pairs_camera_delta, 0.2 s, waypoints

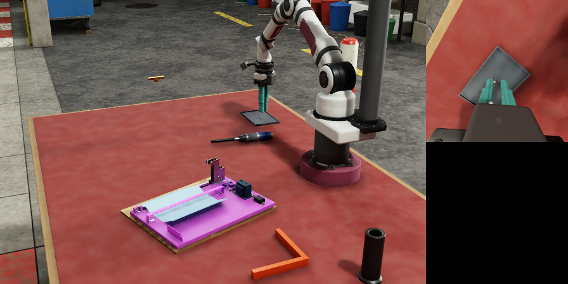R 185 -125 1981, 1 92 39, -60 32 -73, 14. Camera 1456, -2 -92 -38

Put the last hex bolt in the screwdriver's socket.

position x=+1 y=+7 z=+2 rotation rx=+0.3 ry=+10.3 rz=+3.8 grip=-3
